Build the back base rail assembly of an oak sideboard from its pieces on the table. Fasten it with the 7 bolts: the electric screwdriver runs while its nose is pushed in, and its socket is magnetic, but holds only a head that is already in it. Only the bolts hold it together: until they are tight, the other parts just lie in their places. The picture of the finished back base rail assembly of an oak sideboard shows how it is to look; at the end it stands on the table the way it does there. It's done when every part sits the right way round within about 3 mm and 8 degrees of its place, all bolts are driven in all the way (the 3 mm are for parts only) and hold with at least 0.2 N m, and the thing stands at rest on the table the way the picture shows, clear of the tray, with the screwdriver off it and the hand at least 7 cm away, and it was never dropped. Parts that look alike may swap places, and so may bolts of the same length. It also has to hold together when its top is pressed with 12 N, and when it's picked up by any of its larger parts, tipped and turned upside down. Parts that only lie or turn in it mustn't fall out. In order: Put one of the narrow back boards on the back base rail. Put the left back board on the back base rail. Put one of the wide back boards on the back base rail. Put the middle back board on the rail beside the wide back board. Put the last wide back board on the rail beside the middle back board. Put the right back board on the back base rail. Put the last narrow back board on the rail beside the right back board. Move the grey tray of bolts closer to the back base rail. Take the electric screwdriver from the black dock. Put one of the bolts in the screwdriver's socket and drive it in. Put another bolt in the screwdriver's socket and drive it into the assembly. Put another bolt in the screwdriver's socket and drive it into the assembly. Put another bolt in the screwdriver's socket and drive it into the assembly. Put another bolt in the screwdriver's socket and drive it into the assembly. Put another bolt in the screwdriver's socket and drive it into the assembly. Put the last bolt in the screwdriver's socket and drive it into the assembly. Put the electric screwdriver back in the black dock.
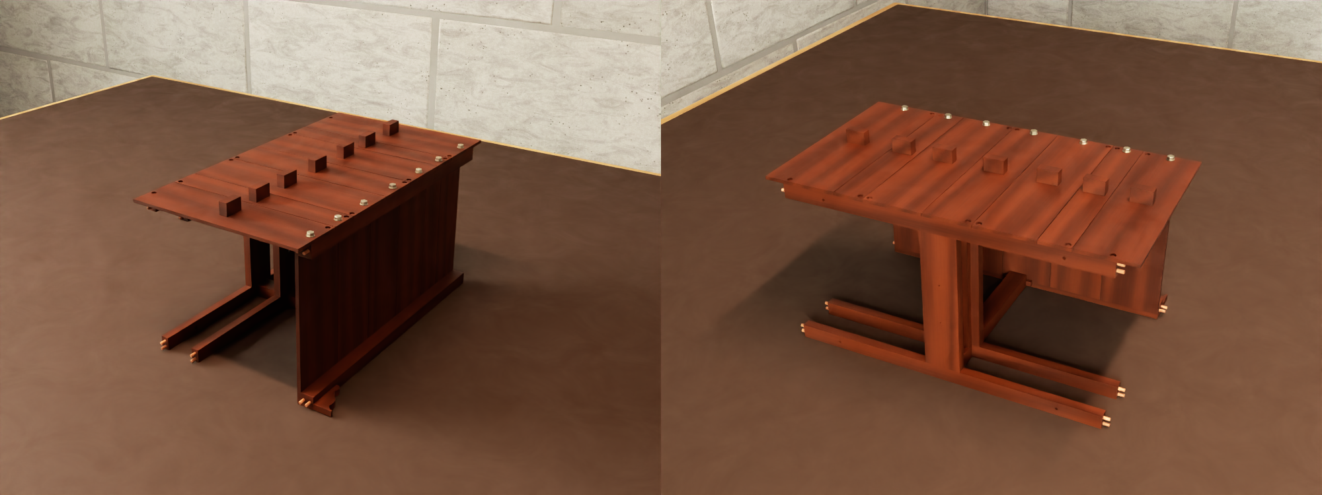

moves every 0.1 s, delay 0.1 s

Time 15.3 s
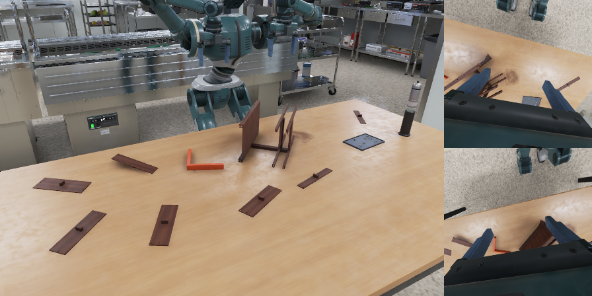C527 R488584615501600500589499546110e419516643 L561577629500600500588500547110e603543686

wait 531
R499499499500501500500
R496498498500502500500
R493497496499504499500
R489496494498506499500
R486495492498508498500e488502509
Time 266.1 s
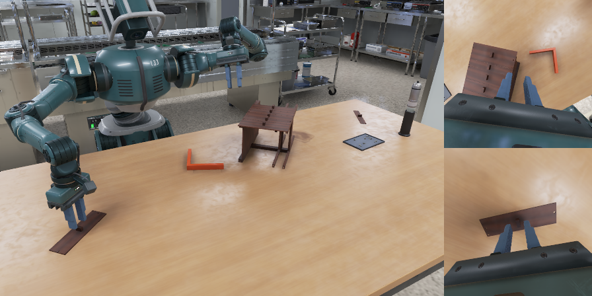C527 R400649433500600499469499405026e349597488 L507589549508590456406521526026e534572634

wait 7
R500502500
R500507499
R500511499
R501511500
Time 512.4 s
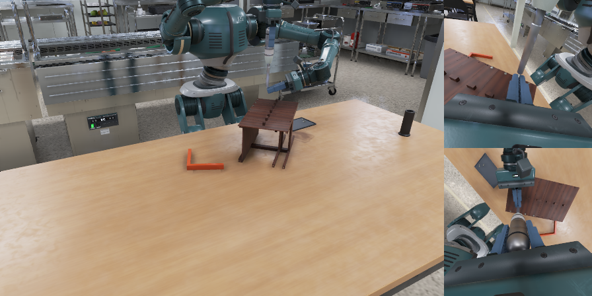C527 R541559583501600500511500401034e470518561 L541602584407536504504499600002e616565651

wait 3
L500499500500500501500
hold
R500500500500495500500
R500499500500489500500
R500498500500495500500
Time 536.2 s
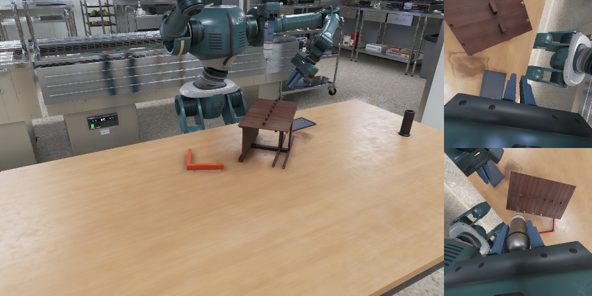C527 R540554583501600500511500401034e470518561 L569606612448585510447459574009e621543675

L538524530518473481500e500507523
L533533526517472480500
L528540522515472480500e501516508
L522546517513473479500e502519500
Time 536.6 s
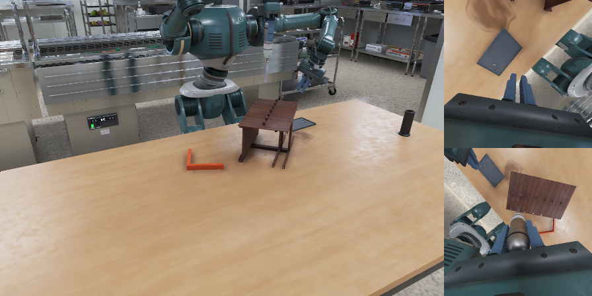C527 R540554583501600500511500401034e470518561 L584617624468593516414464536009e621545685

L517551512511473480500
L511552507508475481500
L507552504506477483500e501519478
Re498497502 L503543502504482486500
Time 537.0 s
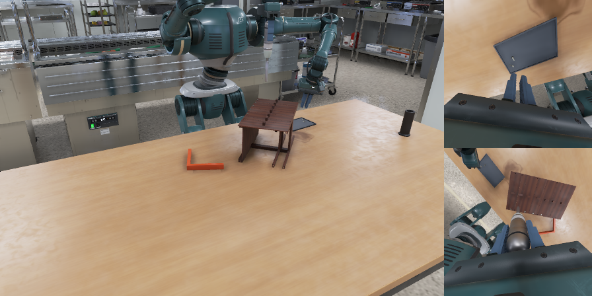C527 R540554583501600500511500401034e470518561 L590639628487597522401487496009e622551681

R500499500 L501530501502488490500e499514484
L500516500500493495500
L500507501500497498500
hold
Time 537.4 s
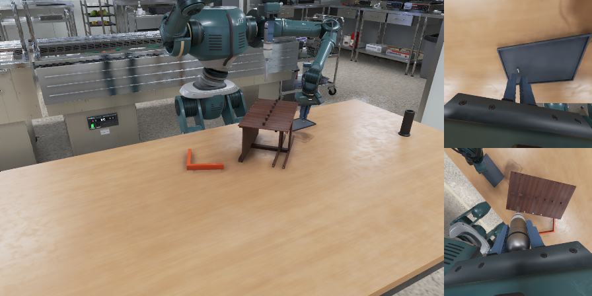C527 R540554583501600500511500401034e469517562 L591650629495597523402499480009e622557674

hold
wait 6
L500501500
L500502500500498500500
L500504500500495500500
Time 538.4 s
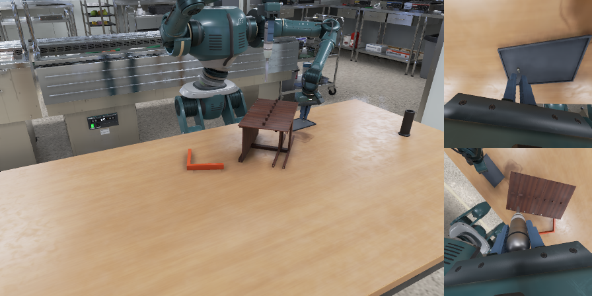C527 R540554583501600500511500401034e469517562 L591650629495597523402500480009e622557674

L500506500
L500507500500497500500
L499506499
L499505500
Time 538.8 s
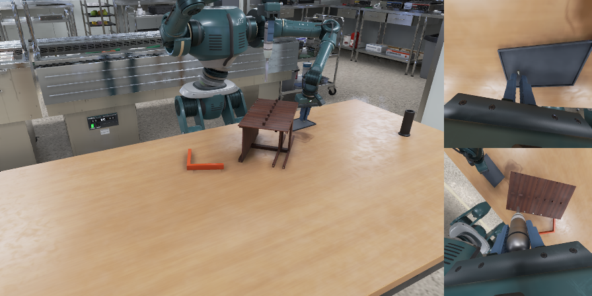C527 R540554583501600500511500401034e469517562 L591653629494597523403500475009e622558674

L500503500
hold
hold
L500501500500500500491
hold
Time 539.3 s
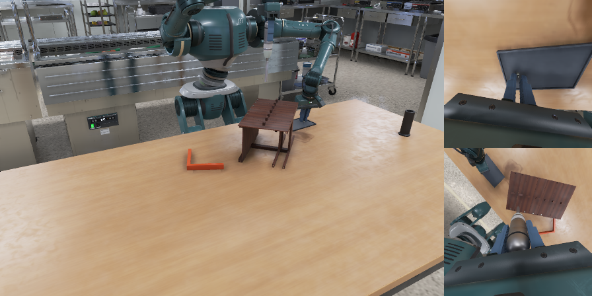C527 R540554583501600500511500401034e469517562 L591654629494597523403500474009e621559673

hold
hold
L500500501
L500496501
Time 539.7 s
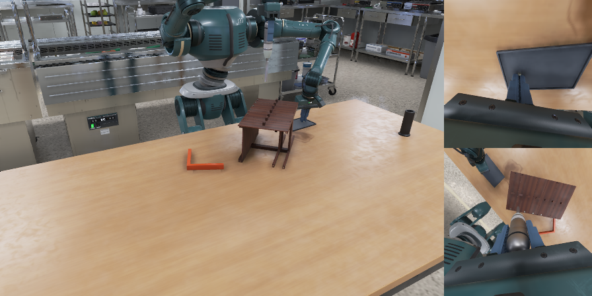C527 R540554583501600500511500401034e469517562 L591654628494597523403500474002e621559673

L500491500
L500488500
L500489500
L500493500
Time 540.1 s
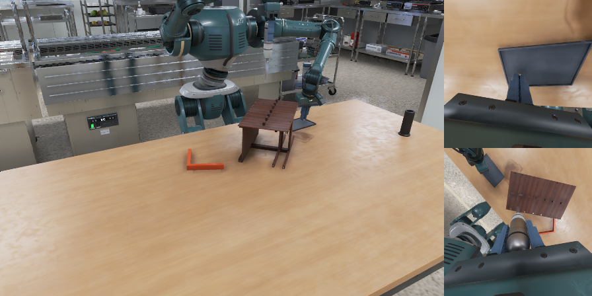C527 R540554583501600500511500401034e469517562 L591651629494597523403500474002e622558675

L500497500
hold
hold
hold
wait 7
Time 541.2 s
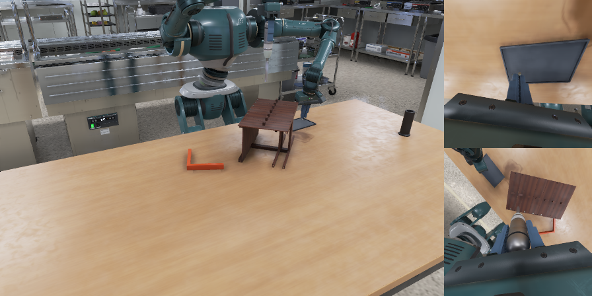C527 R540554583501600500511500401034e469517562 L591649629494597523403500474002e622557675

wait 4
L500499500
L499491500499504503500
L499480500498509508500
L497466499496516514500
L495455499494521519500e499487525
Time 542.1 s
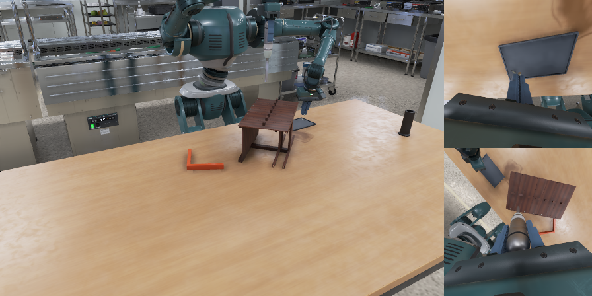C527 R540554583501600500511500401034e469517562 L591643629489597522402492483002e622556678

L492449495492525522500
L490450492490526523500
L486456488488526523500
L482458483485526524500
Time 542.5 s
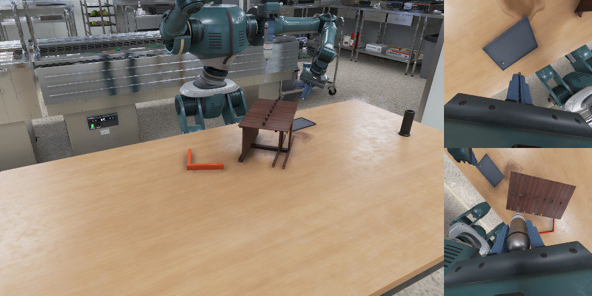C527 R540554583501600500511499401034e469516562 L587623626466592517410463521002e621552687

L478465479483526523500
L475471475482525523500
L471478470480523522500
L469483466479522522500
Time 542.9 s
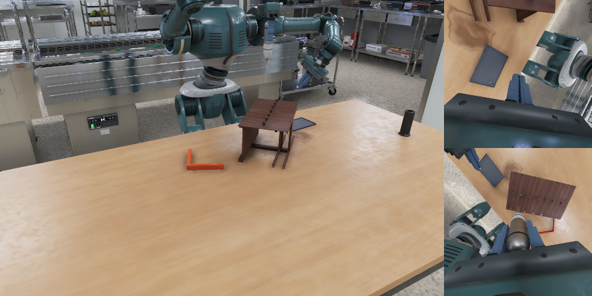C527 R540554583501600500511499401034e469516562 L578608617442581513440448561002e621551685

L466489463477521521500e500506467
L463493460475519521500
L460497458474517520500
L459499457474516520500
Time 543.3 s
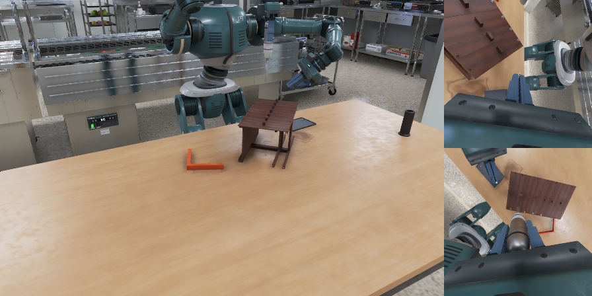C527 R540554583501600500511499401034e469516562 L563604602423564508477462589002e621554671

L458498460474514518500e490522461
L459497465476511516500
L466496476482507512500
L474496487490503507500
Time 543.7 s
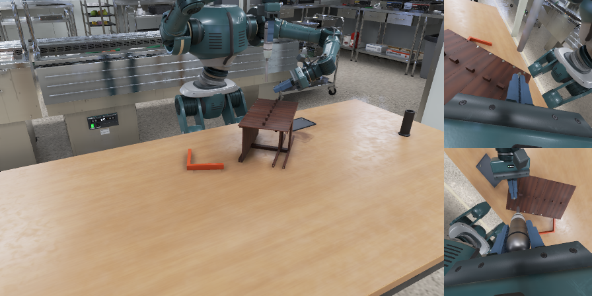C527 R540554583501600500511500401034e469516562 L546603586411545505502493600002e618563655

L486498495496501502500
L494499499
L499500500499500500500
hold
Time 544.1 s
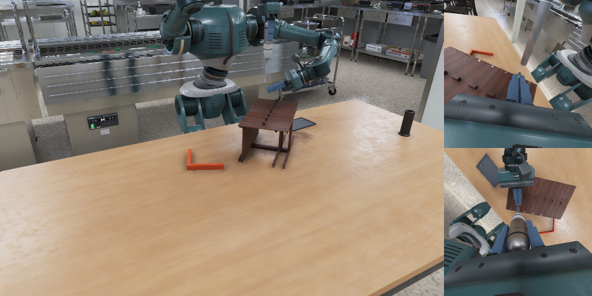C527 R540554583501600500511500401034e469516562 L541602583409542504504499600002e616566651

hold
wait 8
R501502500500501500500
R503509499500503500500
R504513499500504500500
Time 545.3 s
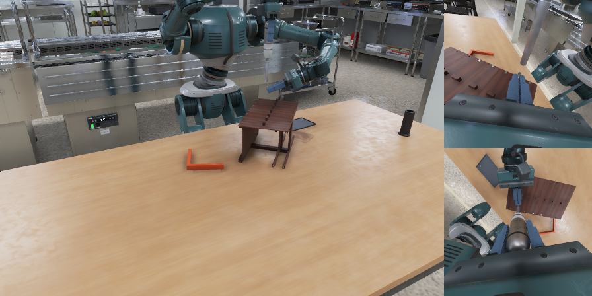C527 R540554583501600500510500401034e469517562 L541602584409542503504500600002e616567651

R503510499
R502505500 L501499500
hold
R500500500
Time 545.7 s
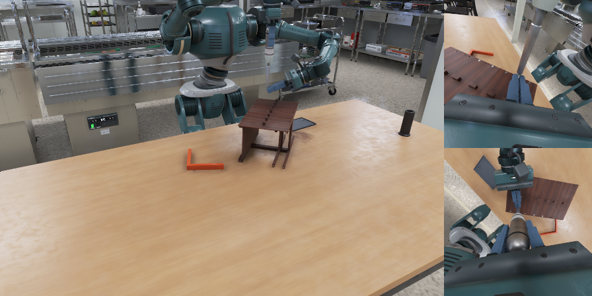C527 R541559582501600500507500400034e470518561 L541602584409542504504500600002e616566651

R500499500
hold
R499499501
hold
R499499500
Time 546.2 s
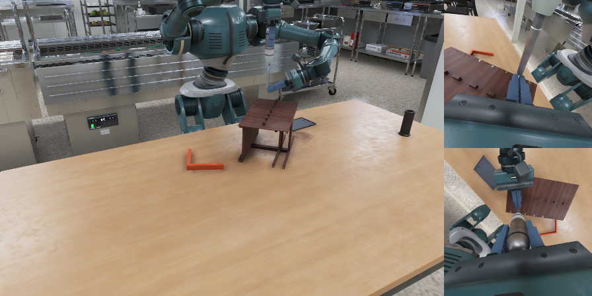C527 R541559583501600499507499400034e470518561 L541602584409542503504500600002e616566651

R500500499
R500501499
R500501500
hold
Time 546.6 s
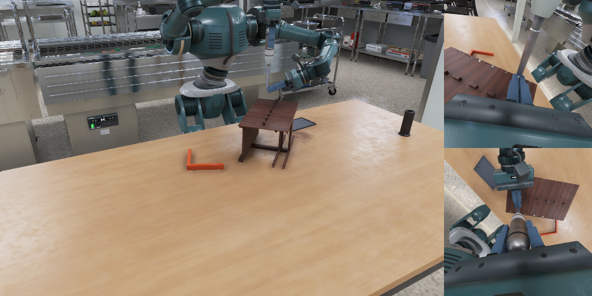C527 R541559582501600500507500400034e470519561 L541602583409542503504500600002e616566651

R500500500499500500500
hold
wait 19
L499500500500500500515
L499500500500500500508
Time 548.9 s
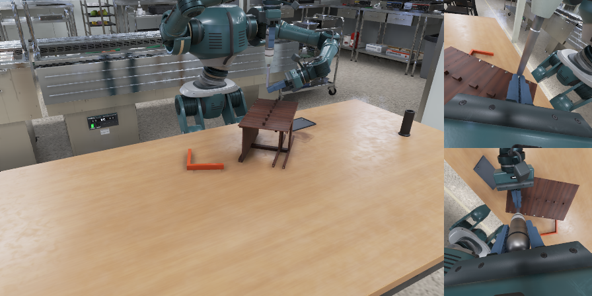C527 R541559582501600500507500400034e470519561 L541602583409542503504500600002e616566651

hold
hold
R500495500
R500489500
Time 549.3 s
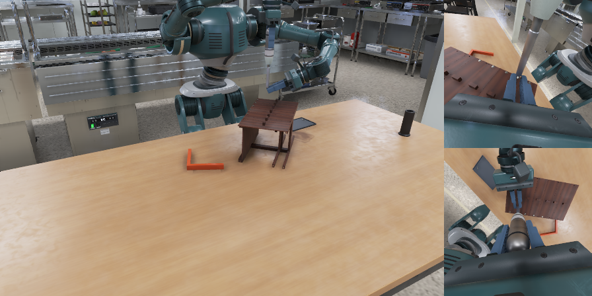C527 R541560582501600499507499400034e470519561 L541602583409542503504500600009e616566651

R498486498
R495488494
R489494484 L498503499500500498500
R482502472 L493507496500500493500
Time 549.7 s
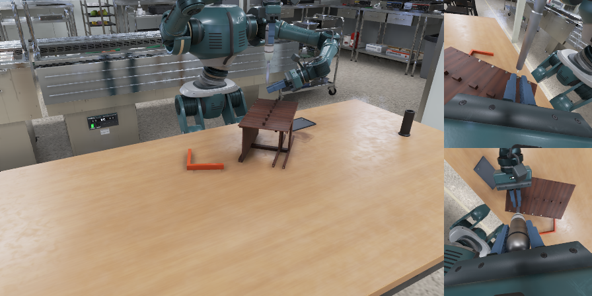C527 R540555581501600499507499400034e469517561 L541602583409542503504500600009e616566651

R476509463 L487514493499500488500
R472513458 L484521491499500483500e493485479
R472514457 L486522492499500484500
R472516457 L491518495499500489500
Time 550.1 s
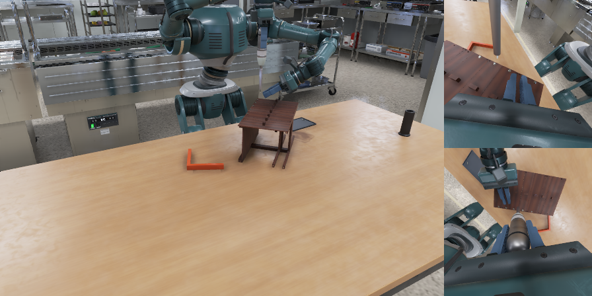C527 R531558567501600499507499400034e458521556 L537608581417556503504500600009e614563646

R473516459 L496514498500500495500
R475518462 L499509499
R480518470 L499507500
R488517482 L499505500
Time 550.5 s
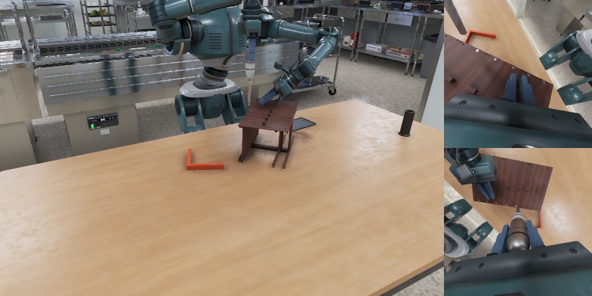C527 R520566549501600499507499400034e446528551 L534614579423564503504500600009e612562641

R495511493
R499504498 L501505500
R500500499
hold
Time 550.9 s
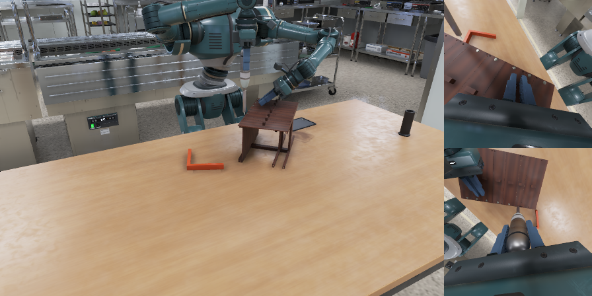C527 R517571544501600499507499400034e443532550 L534614579423564503504500600009e612562641

hold
hold
hold
hold
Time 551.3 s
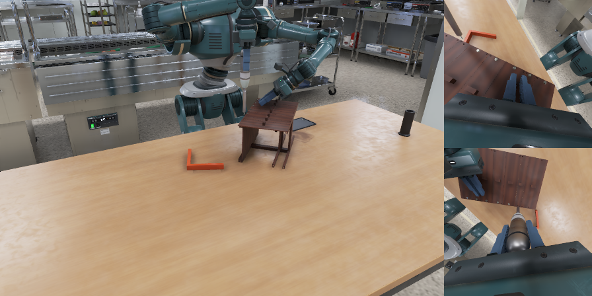C527 R517571544501600499507499400034e443532550 L534614579423563503504500600009e612563641

hold
hold
hold
hold
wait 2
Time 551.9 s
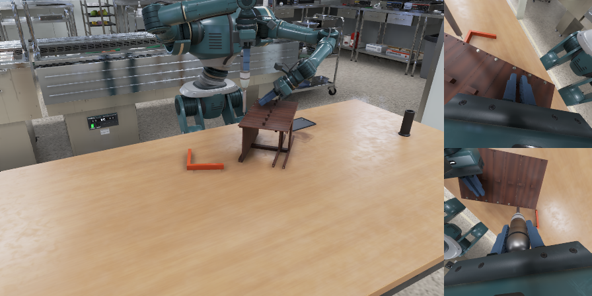C527 R517571544501600499507499400034e443532550 L534614579423563503504500600009e612563641

hold
hold
hold
hold
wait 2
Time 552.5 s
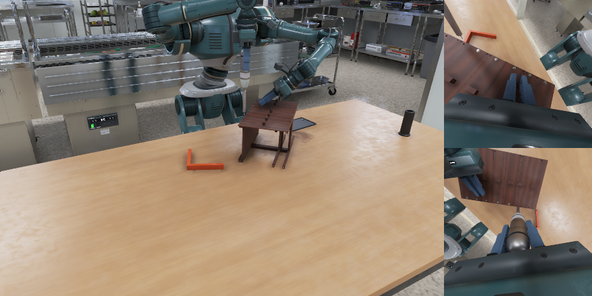C527 R517571544501600499507499400034e443532550 L534614579423563503504500600009e612563641

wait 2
R502502500
R503505500
R503506500
R502505500
